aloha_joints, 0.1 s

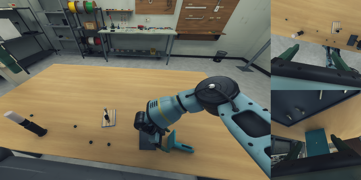R joints 112 -2 -134 92 -81 94 11, 365 -152 48, -14 -74 -66, 98 -18 0, 98. L joints 21 121 20 101 124 -100 20, 374 455 463, 0 0 -100, 0 -100 0, 110. Torso joints 446. Base. Camera 173 9 604, 72 8 -69, 11 -99 0
[0.366, 2.114, 0.341, 1.759, 2.173, -1.738, 0.342, 1.00, 1.952, -0.037, -2.346, 1.608, -1.409, 1.634, 0.192, 0.89, 0.446, 0.000, 0.000, 0.000]

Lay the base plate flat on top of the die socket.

[0.373, 2.116, 0.343, 1.757, 2.175, -1.743, 0.341, 1.00, 1.939, -0.003, -2.352, 1.632, -1.445, 1.628, 0.202, 0.89, 0.444, 0.000, 0.000, 0.000]
